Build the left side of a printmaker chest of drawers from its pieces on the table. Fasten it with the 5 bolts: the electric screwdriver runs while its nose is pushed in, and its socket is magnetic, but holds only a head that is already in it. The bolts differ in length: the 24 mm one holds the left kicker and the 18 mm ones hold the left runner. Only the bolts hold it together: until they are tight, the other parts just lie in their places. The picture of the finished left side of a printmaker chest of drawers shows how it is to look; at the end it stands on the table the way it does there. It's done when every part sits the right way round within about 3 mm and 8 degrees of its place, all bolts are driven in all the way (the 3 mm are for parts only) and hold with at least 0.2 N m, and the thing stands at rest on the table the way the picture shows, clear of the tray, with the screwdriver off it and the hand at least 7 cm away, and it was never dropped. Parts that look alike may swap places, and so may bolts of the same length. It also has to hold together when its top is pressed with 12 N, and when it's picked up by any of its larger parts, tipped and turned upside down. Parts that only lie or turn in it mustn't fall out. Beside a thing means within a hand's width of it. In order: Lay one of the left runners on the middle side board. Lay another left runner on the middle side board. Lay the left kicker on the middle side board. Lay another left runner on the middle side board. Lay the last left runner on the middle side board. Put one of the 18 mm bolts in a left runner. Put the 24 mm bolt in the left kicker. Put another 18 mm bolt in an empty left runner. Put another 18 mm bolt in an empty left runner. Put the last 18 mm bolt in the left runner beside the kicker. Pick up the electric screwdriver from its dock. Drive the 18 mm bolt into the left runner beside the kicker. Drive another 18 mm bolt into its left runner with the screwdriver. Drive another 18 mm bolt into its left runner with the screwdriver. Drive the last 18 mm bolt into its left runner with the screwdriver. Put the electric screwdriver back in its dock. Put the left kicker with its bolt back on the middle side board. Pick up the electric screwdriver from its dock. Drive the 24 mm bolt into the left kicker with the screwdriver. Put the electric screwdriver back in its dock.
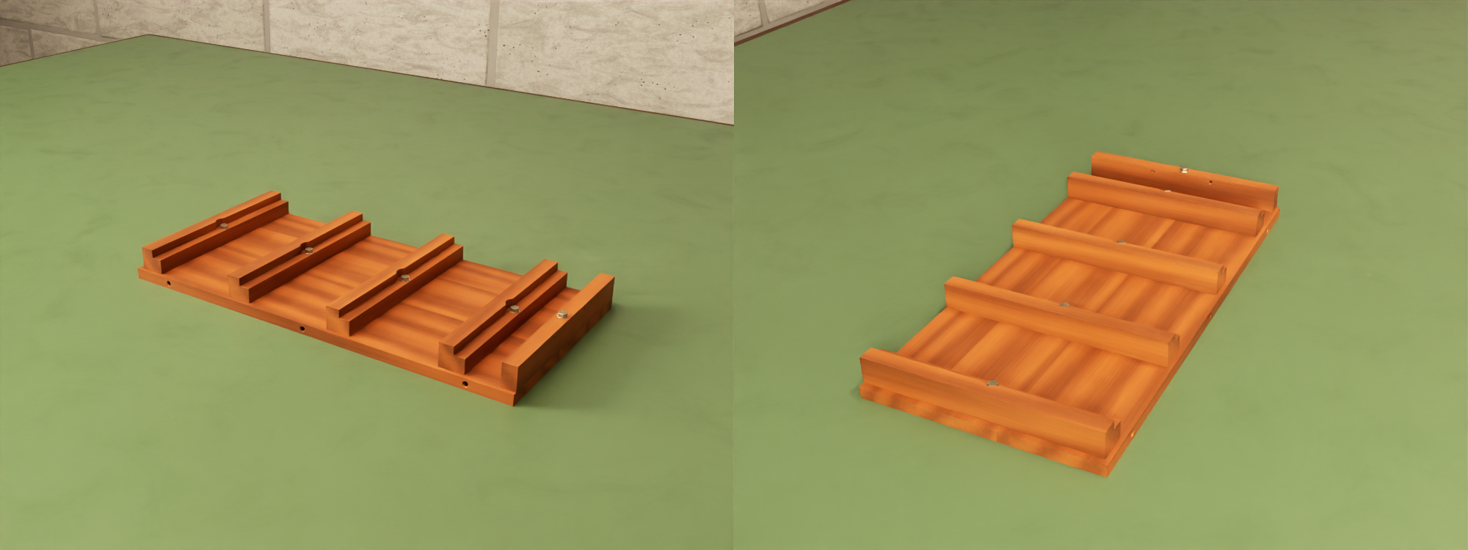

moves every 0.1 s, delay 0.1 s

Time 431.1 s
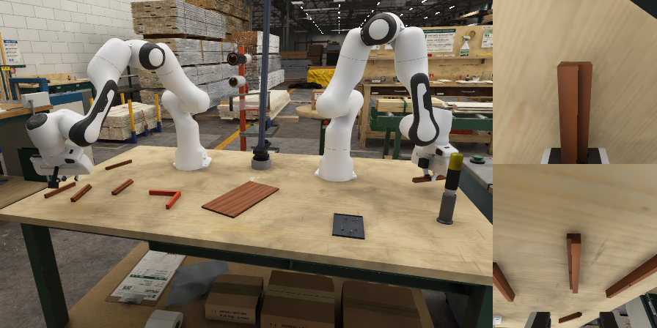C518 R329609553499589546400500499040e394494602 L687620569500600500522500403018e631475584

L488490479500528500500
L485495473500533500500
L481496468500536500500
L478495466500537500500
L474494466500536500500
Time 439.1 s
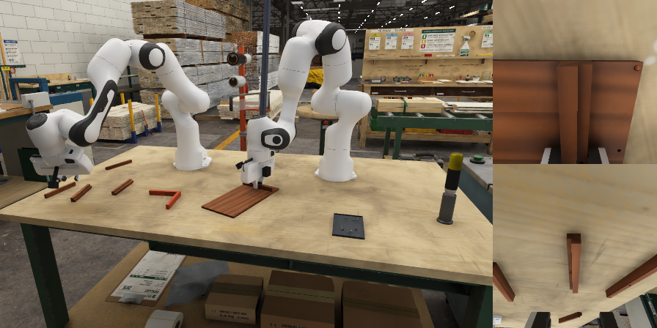C518 R329609553499589546400500499040e394494602 L512628574500600500558500581018e567482574

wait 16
L500502500500500500514
L500502500500500500509
hold
hold
hold
L500500500
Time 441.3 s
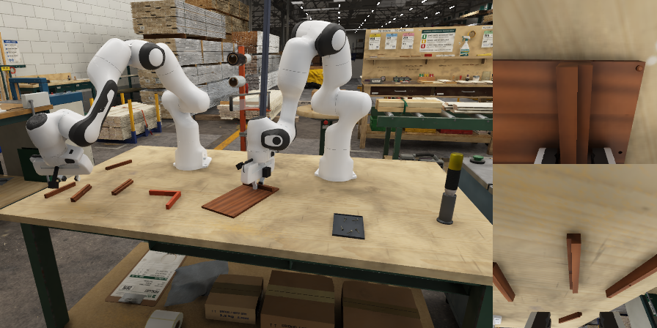C518 R329609553499589546400500499040e394494602 L512629574500600500558500582027e567482574

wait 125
R500502499 L500498500
R500505499 L500496500
R500512500 L500491500
R501519501 L500485500500499500509
R502525502 L496478497501497502500
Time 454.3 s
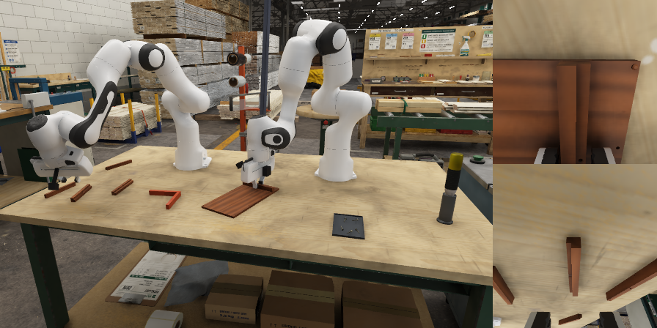C518 R329613552499589546400500499040e393496600 L512626574500600500558500582027e570479576

R502528501 L493475493503492504500
R500527501 L488476486505485506500
R499523499500500500500 L483478480508477509500
R499517499 L479478474511472511500
R500513499 L477477471514470512500
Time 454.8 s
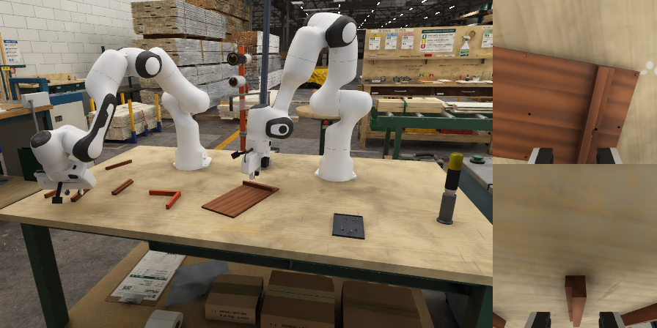C518 R329626552499588547400500499040e391503596 L506614567488599507534497594036e581475576

R499508501 L476477471516469512500
R499504501 L476476472517469511500
L476475472519470509500
L476475472521471508500
R500500500 L475476471523472508500
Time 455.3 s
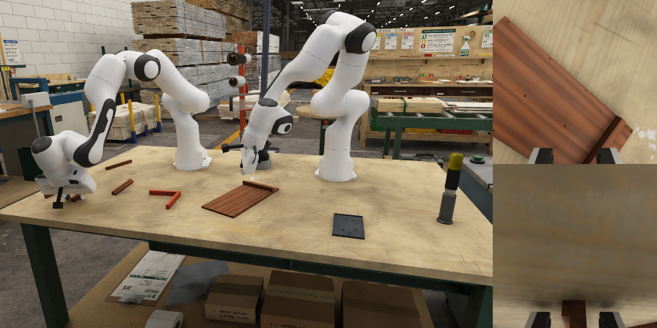C518 R329629553499588547400500499040e390505595 L494602554464591521487473595036e592479565

L474476470524474507500
L475477471523476506500
L477480475522479504500
L484487482517485503500
L492492490511492502500
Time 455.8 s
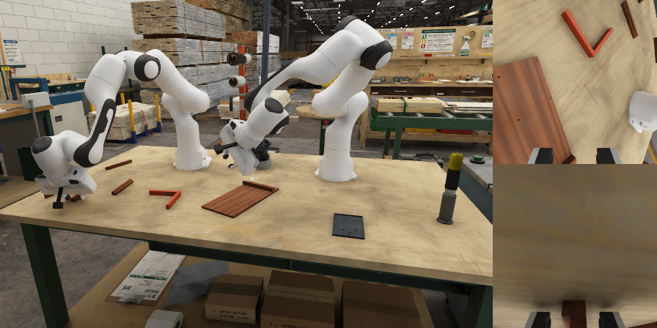C518 R329629553499589547400500499040e390505595 L480589538441573535451434557036e601491550

L497496496505496502500
R500500500 L499499499501499501500
hold
hold
L500500500
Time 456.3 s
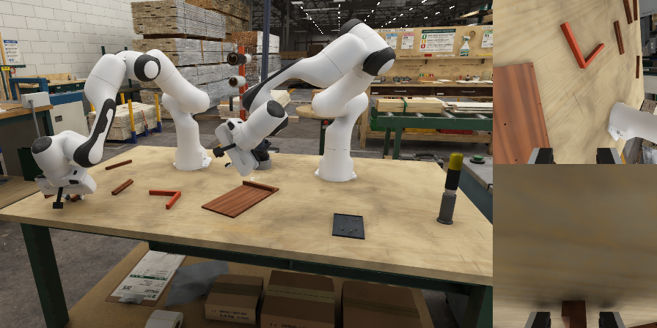C518 R329629553499589546400500499040e390505595 L479588537438570537450429550036e602492549

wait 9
R500500500500500500460
hold
hold
hold
hold
hold
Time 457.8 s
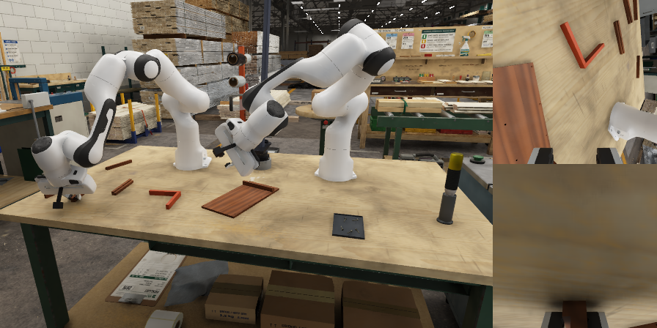C518 R329629553499589546400500499016e390505595 L479588537438570537450429550036e602492549

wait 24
R500499500
R500497500
R500493500
R499487500
R500481500
R502478500500501500500
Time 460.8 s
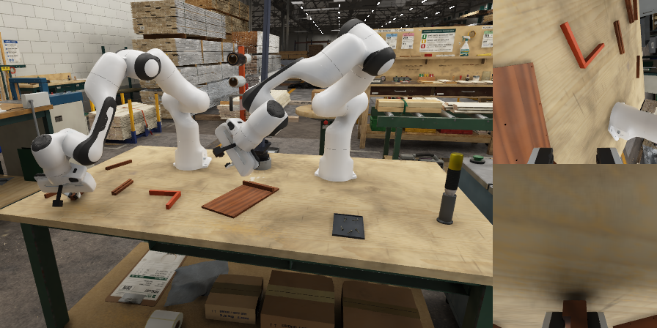C518 R329625553499589546400500499016e391502597 L479588537438570537450429550036e602492549

R508479498499502499500
R519482496498503497500
R532486495497505495500
R543490493495507494500
R550491492494508493500
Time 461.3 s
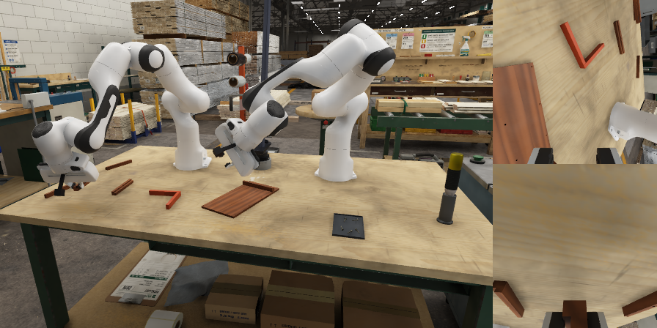C518 R337616551505590543400503504016e395495601 L479588537438570537450429550036e602492548

R552490491494508492500
R552490490494509492500
R553492491495509491500
R553495492495509491500
R551496492495509491500
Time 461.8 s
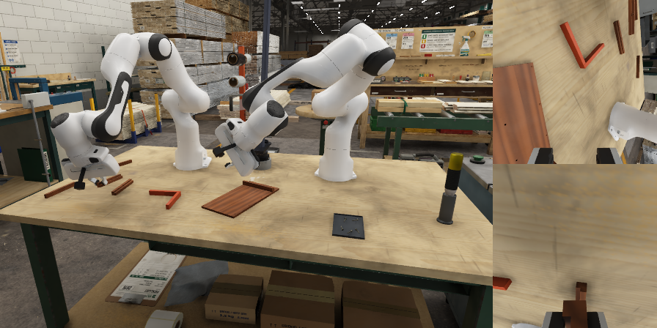C518 R367612546524592531404519519016e402485608 L479588537438570537450429550036e602492549

R550494492495509491500
R552492491495508491500
R553491490496508491500
R553491490496508490500
R553492490496509490500
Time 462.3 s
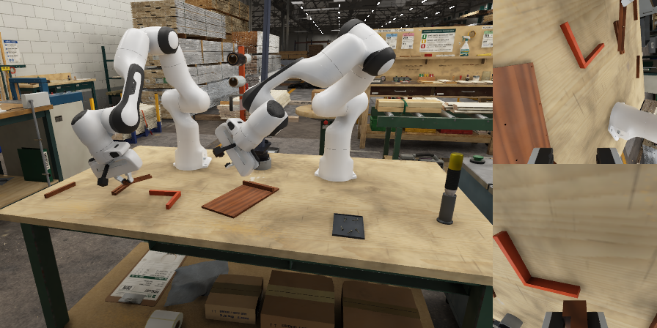C518 R391608542540590519411533530016e407481611 L479588537438570537450429550036e602492549

R552493490496509490500
R552494490497508490500
R551494490497508490500
R552493491497508489500
R551493493497508489500
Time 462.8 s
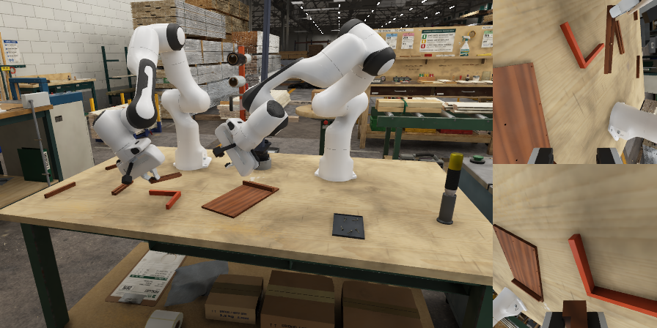C518 R421604536559581505425552542016e413478614 L479588537438570537450429550036e602492549

R551493494498507489500
R551493494498507489500
R550493493498507490500
R547494493498506490500
R539495495499505491500
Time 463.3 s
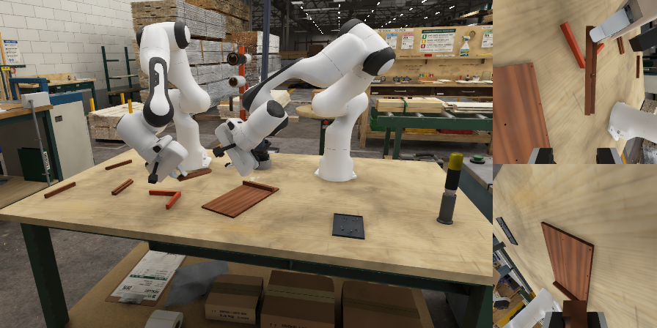C518 R448601532573568493442566548016e418478613 L479588537438570537450429550036e602492549

R526496497499504494500
R513497498
R505498498
R500499499500500499500
hold
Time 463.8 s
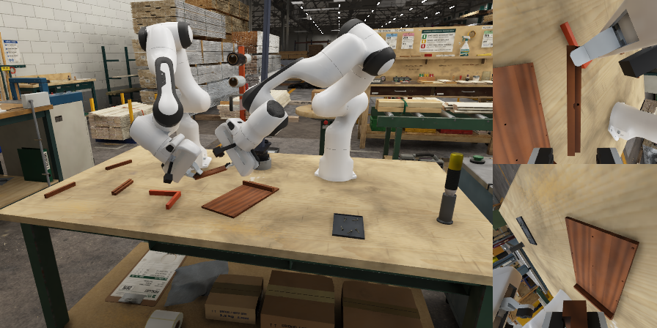C518 R458599530577563489449571550016e419478613 L479588537438570537450429550036e602492549

hold
hold
R500500500
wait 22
L499501501
L497503502
L494507505
L491511507
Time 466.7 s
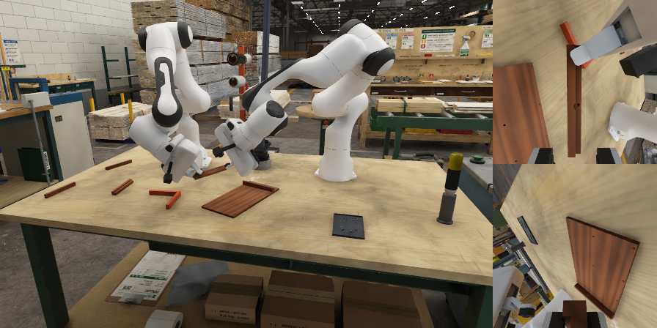C518 R457599530577563489450571550016e419478613 L478589537438570537450429550036e601493548

L489513508
L488513507
L489512506
L491511505
L492509504
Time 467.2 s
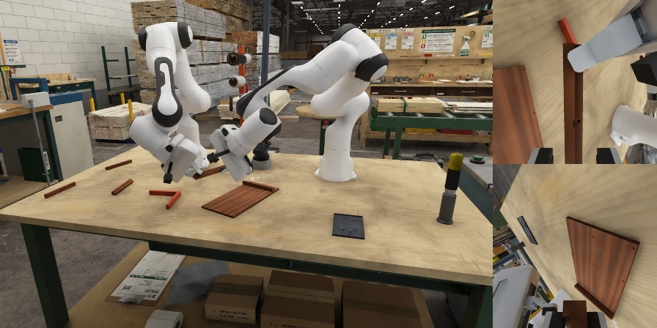C518 R458599530577563489450571550016e419478613 L473595541438570537450429550036e596497545

L493508504
L494507504
L495505503
L497503501
L498502500
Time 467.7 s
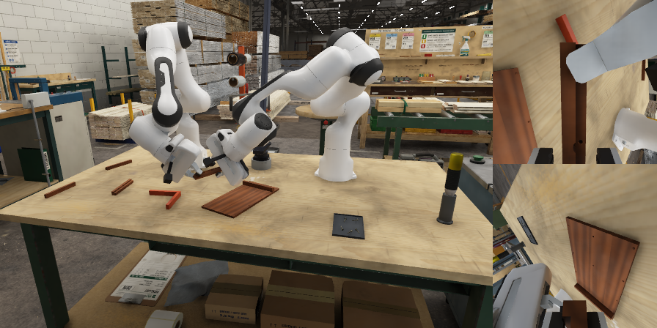C518 R458599530577563489450571550016e419478613 L469599543438570537450429550036e591500543

hold
L500500501
L500500500501500500464
L500500500
L500500500500500500500
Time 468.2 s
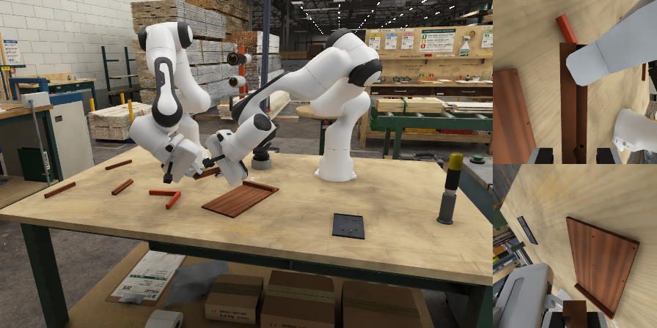C518 R458599530577562489450571550016e419478613 L469599543438569537450429549036e591500543

hold
L500500500
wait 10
R500500500500500500520
hold
hold
hold
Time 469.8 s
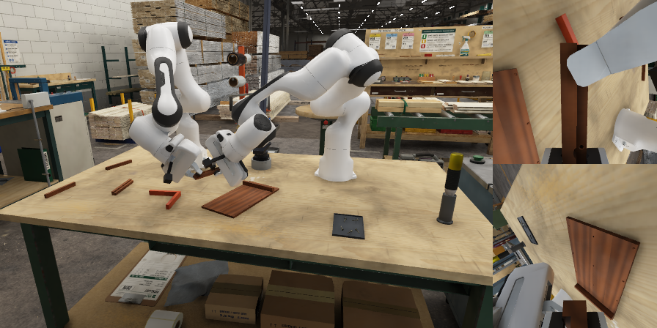C518 R458599530577562489450571549020e419478613 L469599543438569537450429549017e591500543

hold
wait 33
R499499500
R497498500
R493495501
R488490502
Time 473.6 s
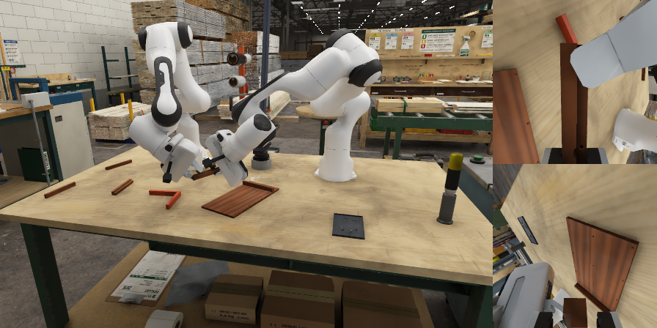C518 R457599531577563489450571549036e419478613 L469599543438569537450429549017e591500543

R484486502
R482484502
R477487503501499501504 L500501499499501500500
R470491504501499503500 L501502498497503500500
R463498507502498504500 L502504495492507500500
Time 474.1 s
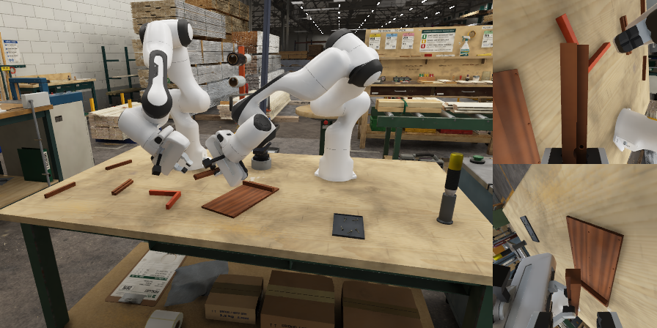C518 R445592532576564490448569550040e418474620 L469600543439570537451430552017e591500543

R457503509503497505500 L504507491486513500500
R451507510504497507500 L505511488481518499500
R449509510504496507500 L507513486478522498500
R447510510504496507500 L507514485478524498500
R447509511504496507500 L506515484479525497500
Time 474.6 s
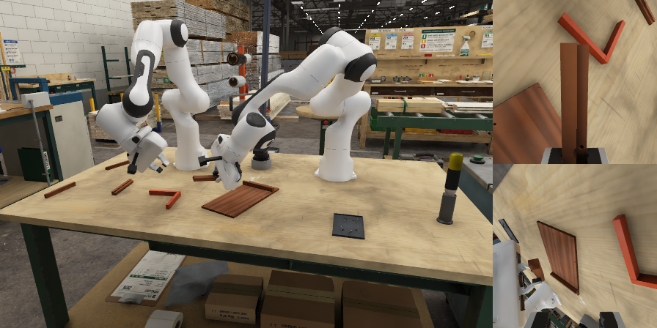C518 R419595538569573498438560550040e413475620 L472605536452582530475454585017e585497546

R447506511504496508500 L505514484480525497500
R448505511504496508500 L504512484481526496500
R448504510504496508500 L505512483482527495500
R447504509504495507500 L505513484483528495500
R446505508504496507500 L506513484484528494500
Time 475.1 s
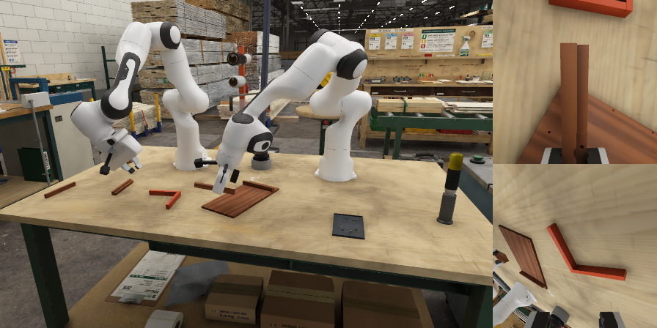C518 R395597544559581507428548549040e408476619 L474612528469593521516483597017e579497548

R446507509504496507500 L506513485486528493500
R446507508504496507500 L505513487489525494500
R446508509505496507500 L505515489492519495500
R447508509505495507500 L503516493495512497500
R449507508505495507500 L502516497
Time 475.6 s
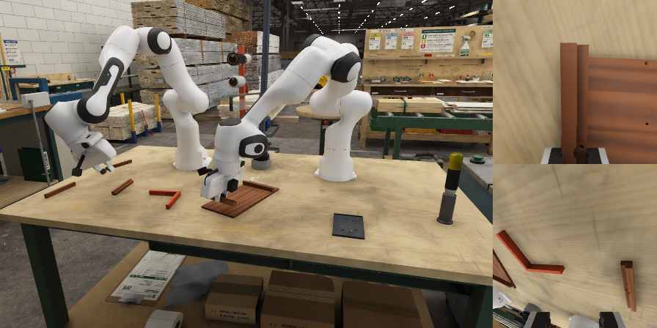C518 R366601549548586518419535547040e399481615 L477620521485598511556499583017e573500548

R449506508504496507500 L501513499499501499500
R449506510504496507500 L501508500
R449506510505496507500 L500504500
R451506508505496507500
R451507507505496507500
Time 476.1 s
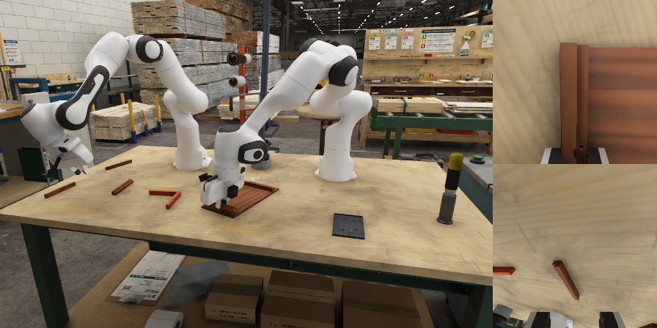C518 R336604555534589530412520542040e389491609 L477625521487599510558499581017e571504547

R448507507505495507500
R447508508505495507500
R446507509505496507500
R450507509505496506500
R456507509504496506500
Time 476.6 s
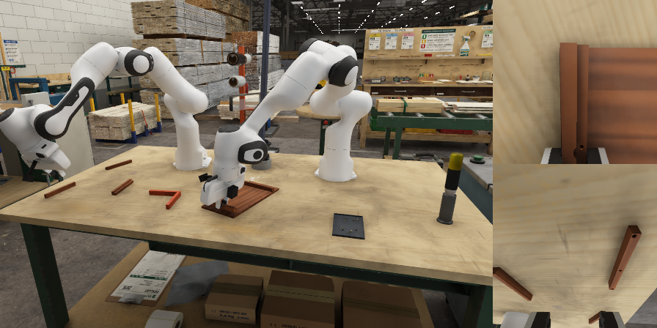C518 R308607560521589540407506536040e380503604 L477624521487599510558500581017e571504547

R467506508503497505500
R479504504502498503500
R489502501
R496501499501499501500
hold
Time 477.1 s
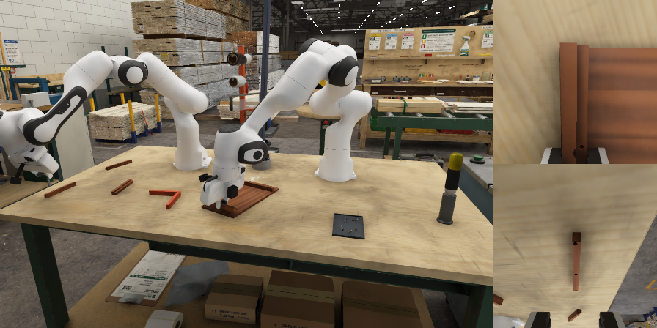C518 R298609562516588544406500534040e376509603 L477624521487599510558499581017e571504547

hold
hold
R500500500
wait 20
L499501501
L499502501
L499504501
